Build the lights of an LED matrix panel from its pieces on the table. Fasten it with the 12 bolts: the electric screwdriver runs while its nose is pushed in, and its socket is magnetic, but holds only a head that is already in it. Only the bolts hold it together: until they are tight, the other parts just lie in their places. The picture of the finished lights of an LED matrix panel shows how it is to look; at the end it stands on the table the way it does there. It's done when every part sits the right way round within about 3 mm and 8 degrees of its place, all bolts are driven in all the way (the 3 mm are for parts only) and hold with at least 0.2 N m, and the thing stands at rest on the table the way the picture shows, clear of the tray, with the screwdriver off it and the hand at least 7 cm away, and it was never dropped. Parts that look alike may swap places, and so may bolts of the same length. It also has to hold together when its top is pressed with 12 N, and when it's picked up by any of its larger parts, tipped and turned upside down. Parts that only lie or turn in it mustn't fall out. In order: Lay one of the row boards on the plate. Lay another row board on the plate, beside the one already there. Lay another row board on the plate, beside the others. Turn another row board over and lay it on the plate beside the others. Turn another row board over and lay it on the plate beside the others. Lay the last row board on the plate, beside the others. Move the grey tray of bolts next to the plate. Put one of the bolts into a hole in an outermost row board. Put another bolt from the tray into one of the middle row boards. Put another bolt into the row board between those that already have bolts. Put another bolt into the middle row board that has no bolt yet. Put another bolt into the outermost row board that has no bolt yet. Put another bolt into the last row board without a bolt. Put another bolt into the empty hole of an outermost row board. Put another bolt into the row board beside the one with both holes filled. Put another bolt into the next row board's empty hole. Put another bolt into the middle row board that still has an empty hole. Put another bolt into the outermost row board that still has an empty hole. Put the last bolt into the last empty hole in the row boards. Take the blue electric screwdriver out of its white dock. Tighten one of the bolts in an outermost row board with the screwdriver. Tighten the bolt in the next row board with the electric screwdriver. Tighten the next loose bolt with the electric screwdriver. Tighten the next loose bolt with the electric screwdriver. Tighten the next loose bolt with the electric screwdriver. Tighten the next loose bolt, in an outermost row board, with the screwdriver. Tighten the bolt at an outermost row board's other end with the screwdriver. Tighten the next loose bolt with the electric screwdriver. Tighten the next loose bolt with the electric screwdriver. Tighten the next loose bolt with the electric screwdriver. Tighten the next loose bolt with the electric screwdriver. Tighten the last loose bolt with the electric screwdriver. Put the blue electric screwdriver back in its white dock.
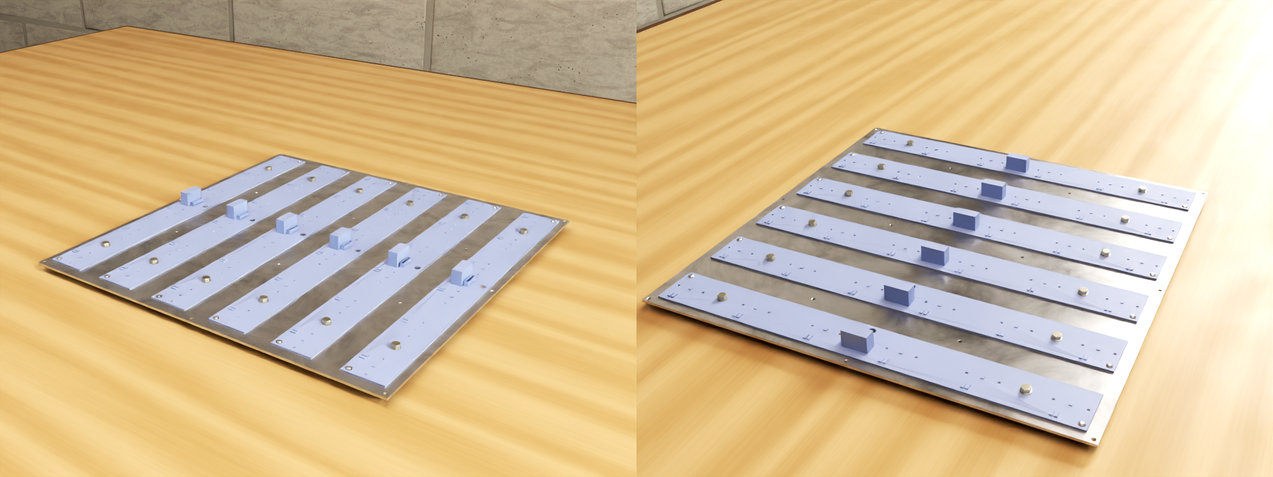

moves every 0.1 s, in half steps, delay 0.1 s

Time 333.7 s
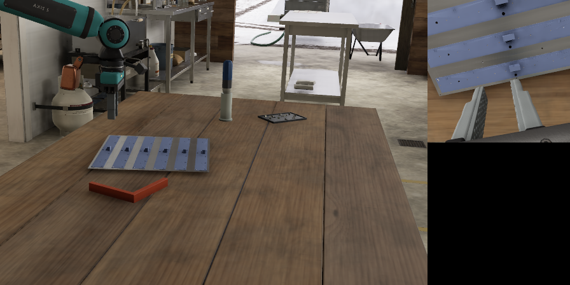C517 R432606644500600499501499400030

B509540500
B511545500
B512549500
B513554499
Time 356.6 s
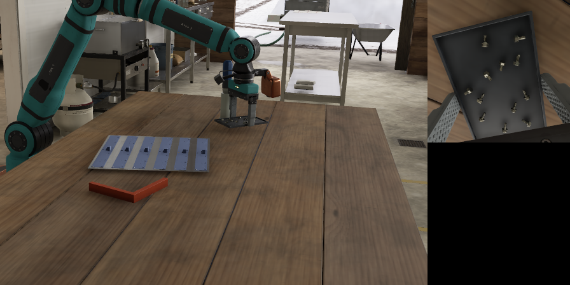C517 R523622704500600500449499586096

R388488475
R385490489
R381492498
R376492512
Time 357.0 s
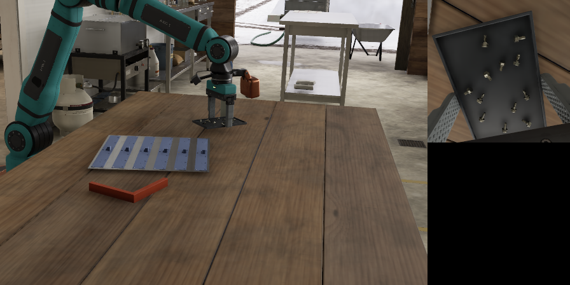C517 R505622698500600500449500586096

R371492520
R365492529
R363492536
R363494541
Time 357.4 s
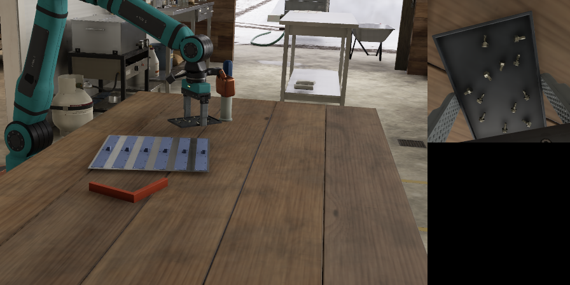C517 R485622700500600500449500586096

R363496547
R363500553
R366502555
R384506549
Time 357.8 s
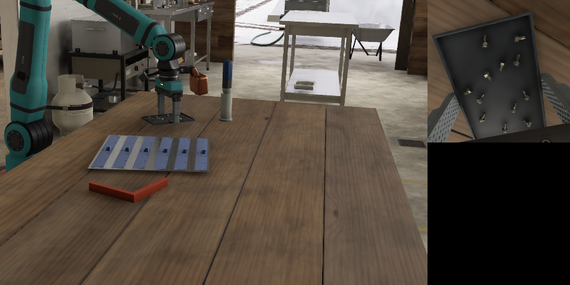C517 R463623707500600500449500586096

R409510539
R444518524
R470522512
R487518506
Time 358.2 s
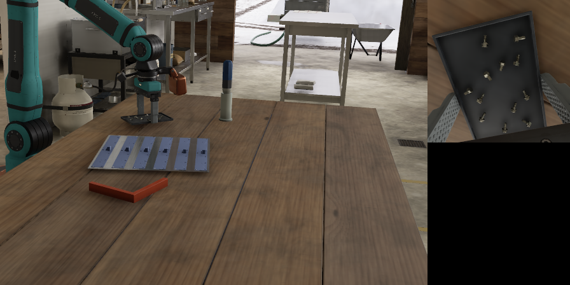C517 R447625714500600500449500586096

R494510504
R497504503
R497500501
R499498502
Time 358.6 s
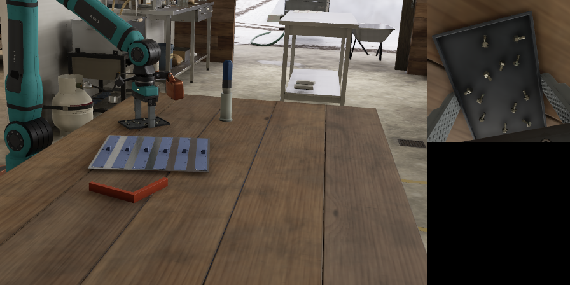C517 R445629714499600500449499586096

R499496502
hold
hold
hold
hold
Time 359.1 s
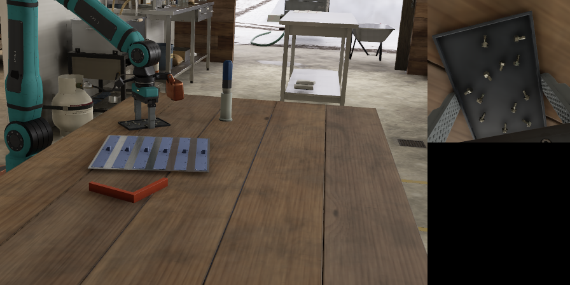C517 R445630714499600500449499586096

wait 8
R497494501
hold
hold
hold
hold
hold
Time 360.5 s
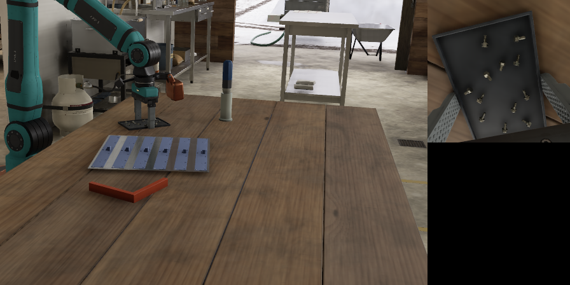C517 R445629714499600500449499586096

hold
hold
hold
hold
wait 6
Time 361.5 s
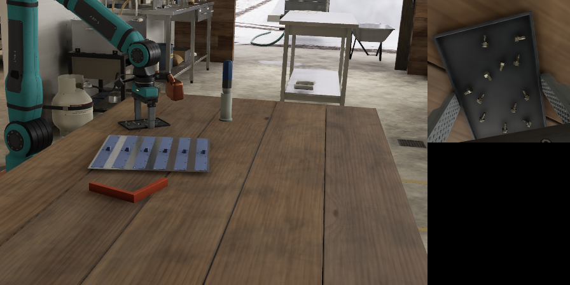C517 R445629715499600500449499586096

hold
hold
hold
hold
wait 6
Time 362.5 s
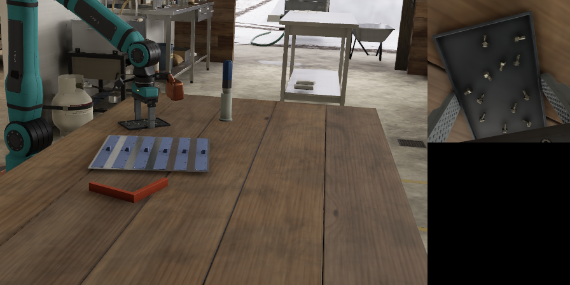C517 R445629714499600500449499586096

hold
R499494502500500500505
hold
R499494502500500500514
R499500502500500500512
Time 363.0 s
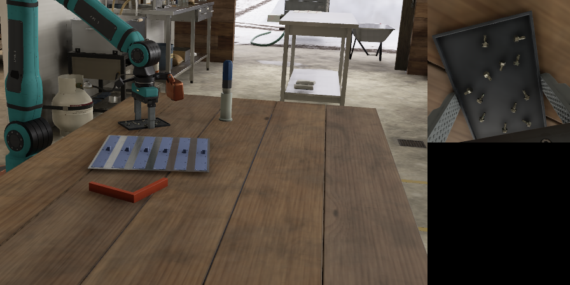C517 R445629714499600500449499586096

hold
hold
R500500500
R498496499
R498488499
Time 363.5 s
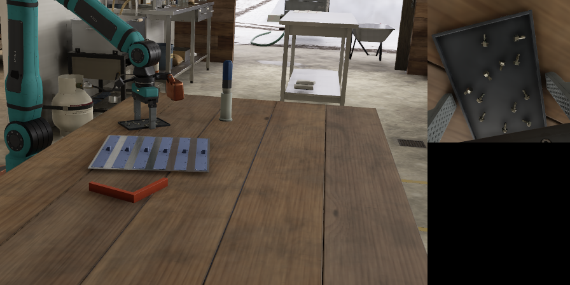C517 R445630715499600500449499586108

R498482499
R498476499
R500478500500498500500
R499484502500498500491
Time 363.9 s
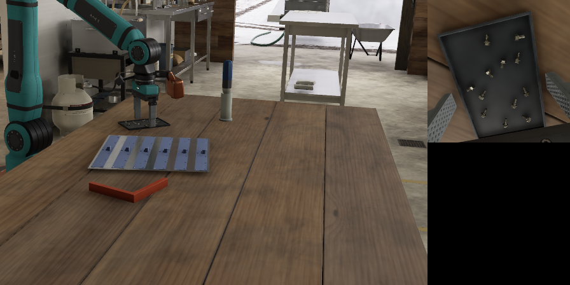C517 R445627714499600500449499586108

R502490507501492498500
R504492512501482496485
R508494518502472494500
R511494521505462493485
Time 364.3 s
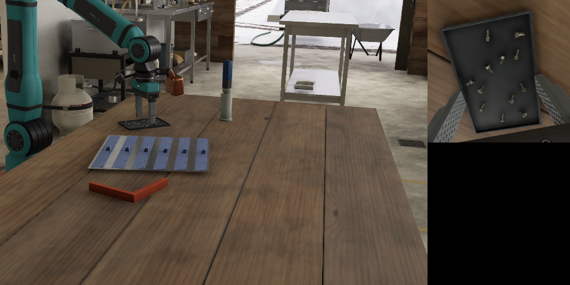C517 R446626715500600501444499583084

R512496524507458494500
R514496525507454494485
R514498526507454494500
R514498526507452494484
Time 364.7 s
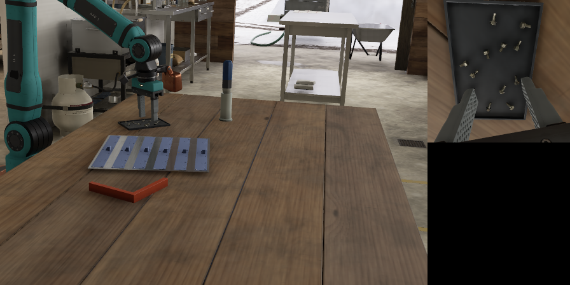C517 R448625719503600504426499567054

R513498528508452495500
R513496528508452495485
R513494528510454495500
R513494528510454495489
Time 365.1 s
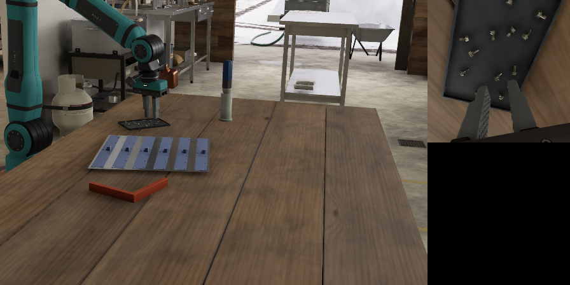C517 R451625723504599509410499545023

R512494526510456497500
R512496526508460496500
R508498520505468498500
R503498514504480500500
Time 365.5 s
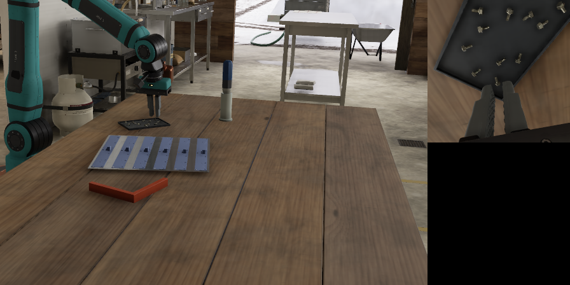C517 R453625727503599515402500522012

hold
R500498504502496501503
hold
R499498502500498500495
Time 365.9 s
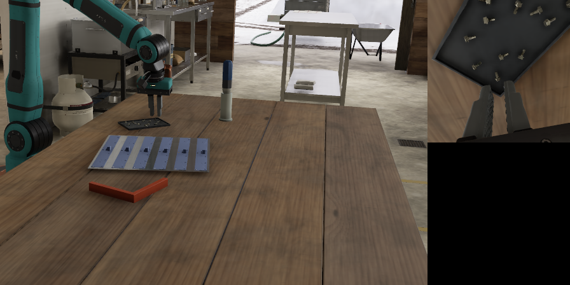C517 R453625729502599517401499515015

R497498501
hold
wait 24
R498500499498498499500
R496502499496498500500
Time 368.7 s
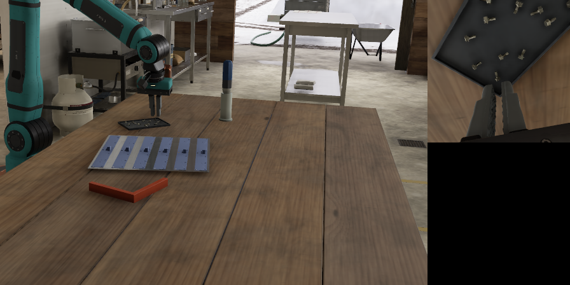C517 R453625729502599517401499514009

R497504497494496500500
R497506497494496500500
R497510497
R496512499
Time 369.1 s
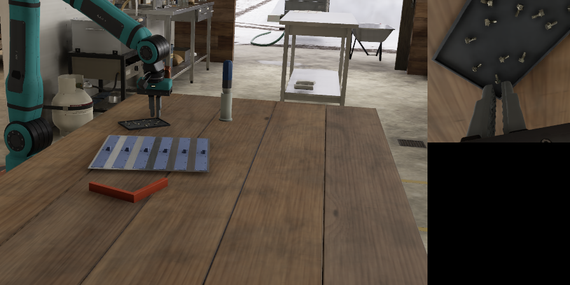C517 R453626728502599515401500513009

R497512501
R497508501
R497506501
hold
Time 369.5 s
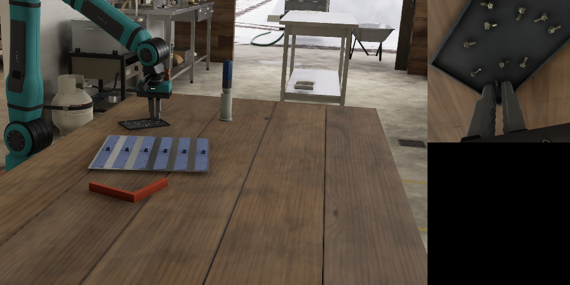C517 R453628728501599514401500512009

R497500501500500500491
hold
hold
hold
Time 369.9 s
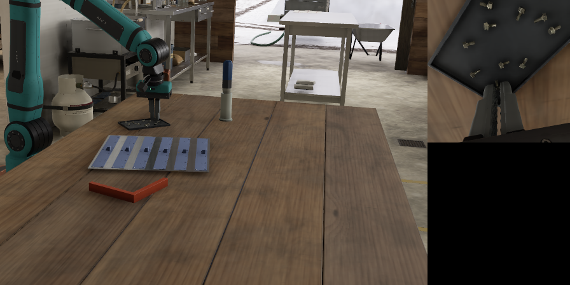C517 R453628728501599514401500512006

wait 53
R499496502
R499486502
R502466501
R500442500
R497436490503502499500
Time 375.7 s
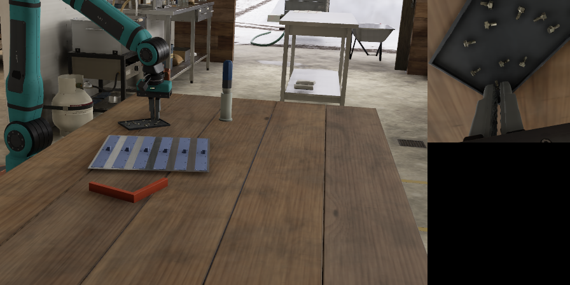C517 R453627728501599514401500512006

R488448476509506499500
R477468453516512497500
R465484427525518496500
R460492406532522495500
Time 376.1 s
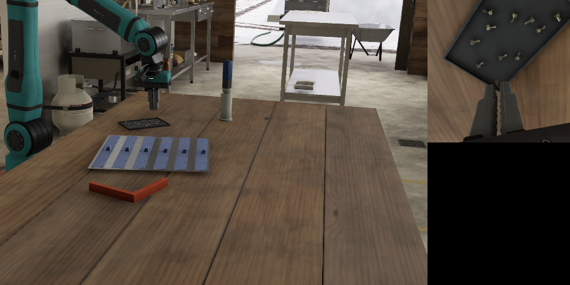C517 R452618725502598518401500515006

R459494393537526492500
R460496385538526491500
R462498385536528488500
R460500385535528487500
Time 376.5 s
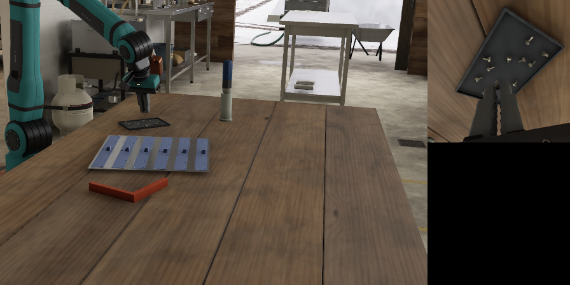C517 R447617711508594533403499526006

R459502387535528485500
R456500388536526484500
R456498388537526482500
R457496386535526481500
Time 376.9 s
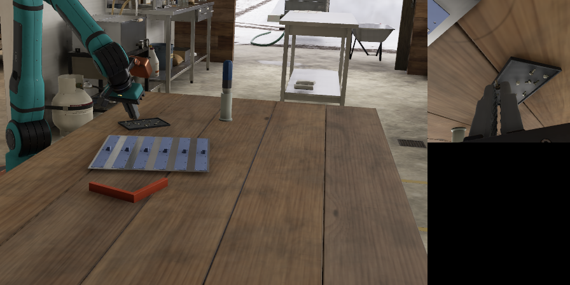C517 R440617690524582552409499542006

R461494387533526480500
R464496395529524481500
R471502412523522483500
R477514436518516487500
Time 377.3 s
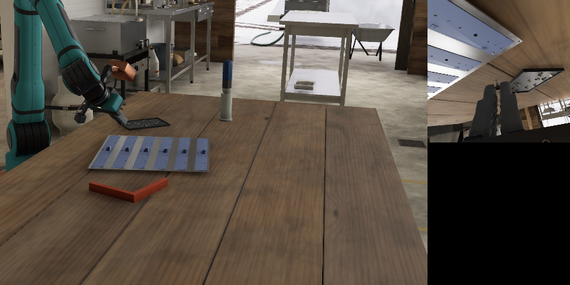C517 R434617671540568562416499555006

R484526464
R489532483
R493526495
R496516500
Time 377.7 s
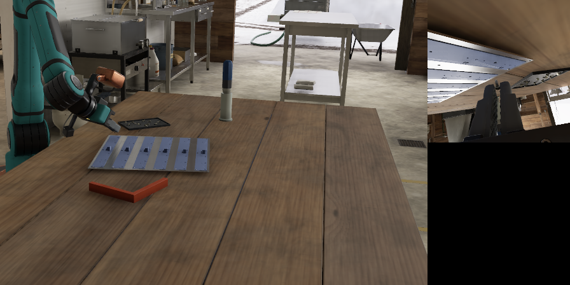C517 R431620663548560564420499560006

hold
hold
hold
hold
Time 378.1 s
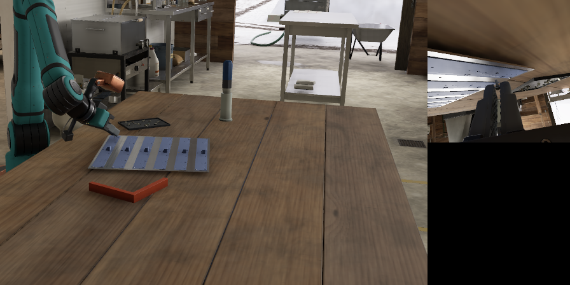C517 R430623663548560564420499561006

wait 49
R497498503503500499500
R495500502503500497500
R495502502507502494500
R493504502509502493500
R495502502509500493500
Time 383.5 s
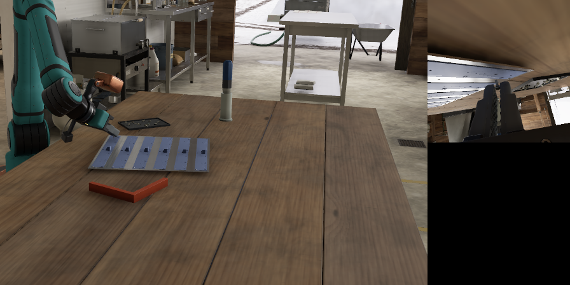C517 R430623663548559564420499561006

R495502502507500494500
hold
R499502502
R499502502
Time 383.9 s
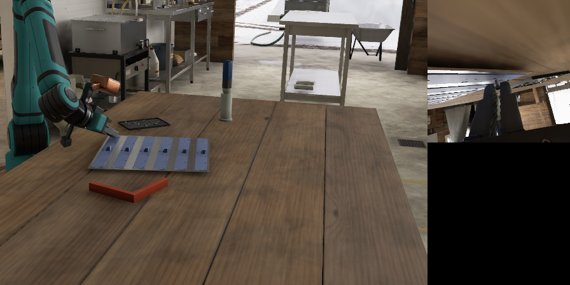C517 R429624663551554567421499561006

R499502502
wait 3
R499500502
hold
hold
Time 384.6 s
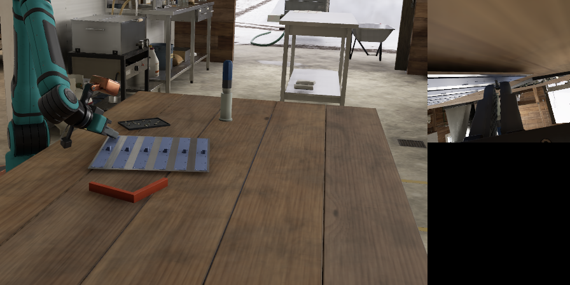C517 R430625663551554567421500561006

hold
R497498501
hold
R497500501
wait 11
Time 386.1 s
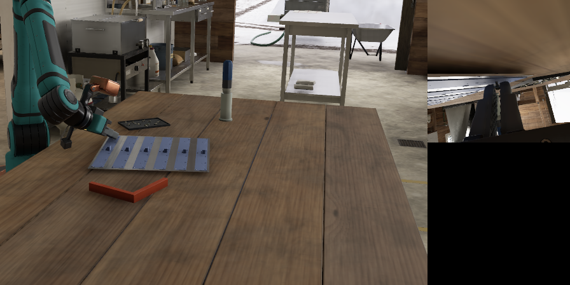C517 R430625663551554567421500561006

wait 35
R497500501499500502509
hold
R497498501500500500515
R497498501500500500504
R497496501
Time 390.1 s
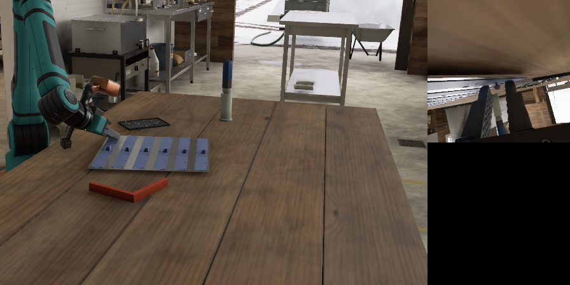C517 R429625663551554567421499561021

R499482502
R501462503
R502450507497500501500
R504450512495502502500
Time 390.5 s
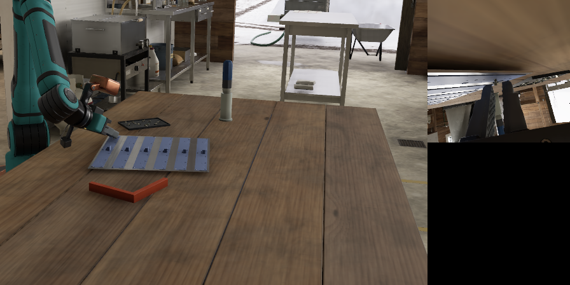C517 R429624663551554567421499561011

R512464526491508507500
R523480543486514514500
R532492559480518520500
R538498570476522523500
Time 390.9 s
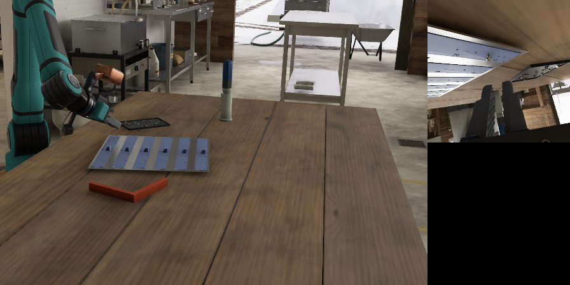C517 R431618665551557564422499563011

R540502577475524527500
R542504577477526528500
R541504579476526530500
R541502579478526530500
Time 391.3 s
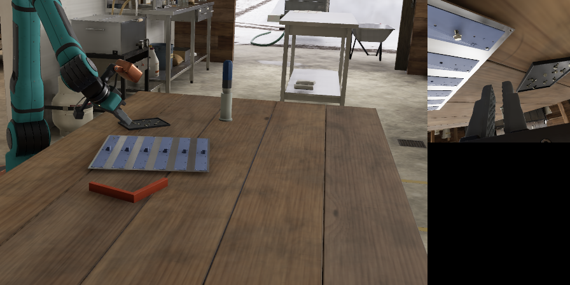C517 R438618678548573548432497573011

R540502583480526531500
R540500583482526532500
R540500583481526534500
R540500581483526534500
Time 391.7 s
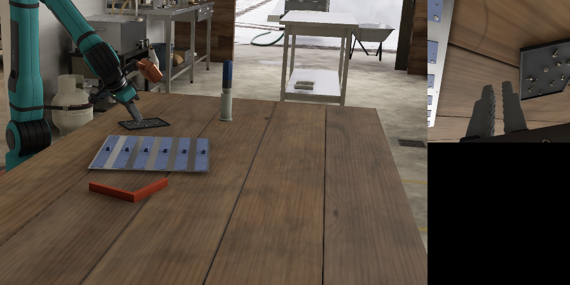C517 R445619691539586533444494583011

R538500582485526535500
R535500579487528534500
R532498580489528534500
R531494582491528535500
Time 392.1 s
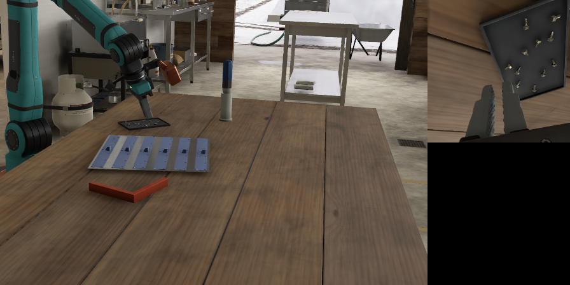C517 R451620704524595520458492590011

R530498580491526535500
R529504572493524531500
R521516557495518524500
R514526537498512516500
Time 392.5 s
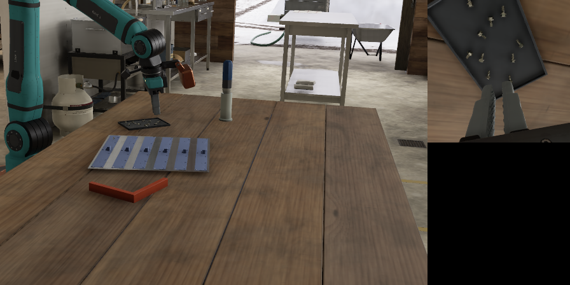C517 R456620716507599512474490596011

R508528520
R503522510
R500512504
hold
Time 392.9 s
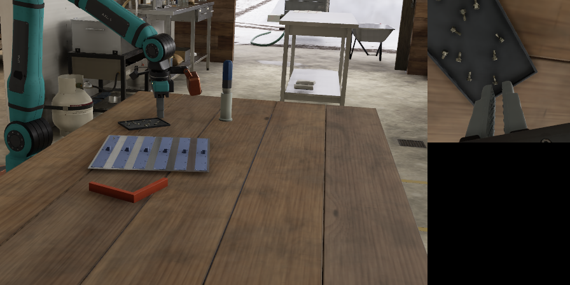C517 R458624721501599511480489597011

hold
hold
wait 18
R500500500501500498500
R501502498501498496500
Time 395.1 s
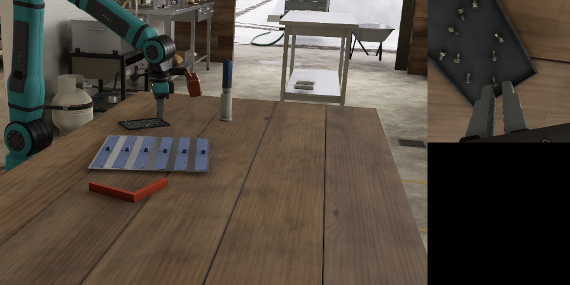C517 R458625721501599511480489597011

R501502498502498494500
R501504498
R500506500
R499510502
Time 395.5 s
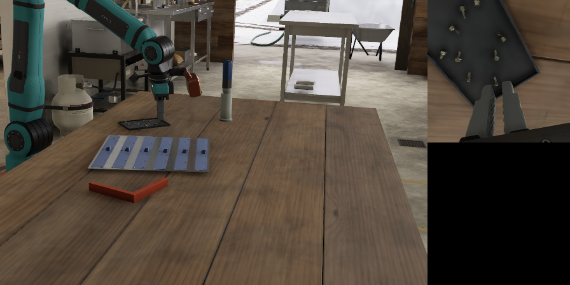C517 R458626721503599512479489597011

R499512504
R499510504
R499508502
hold
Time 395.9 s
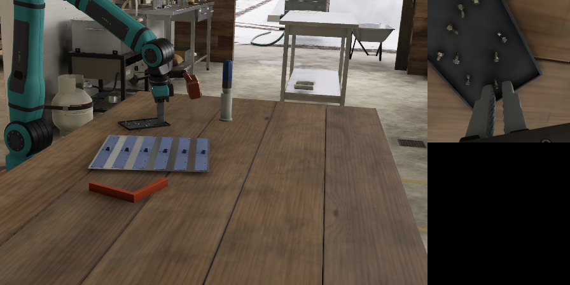C517 R458628721503599512478489597011

hold
R499500502500500500489
hold
hold
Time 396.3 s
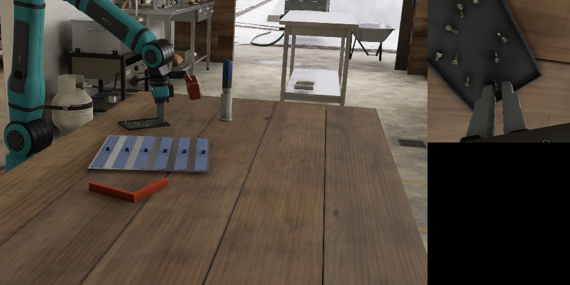C517 R458628721503599513478488597006

R498502499
hold
hold
hold
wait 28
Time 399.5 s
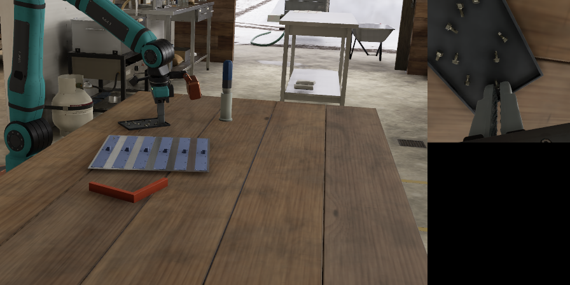C517 R459628721503599513478488597006

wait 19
R497498501
R497488501
R497470501
R499444502499500497500
R500432496500500496500
R498442476500502489500
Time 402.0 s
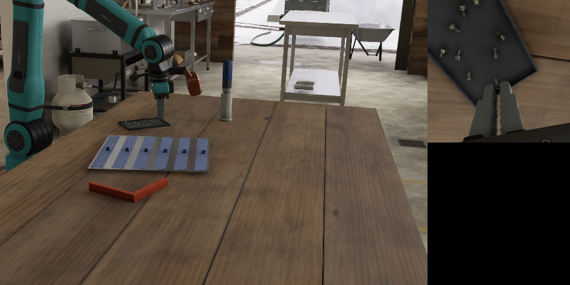C517 R459625721503599512478489597006

R497464452501504481500
R494486423502508471500
R495494404502510460500
R496498390502512456500
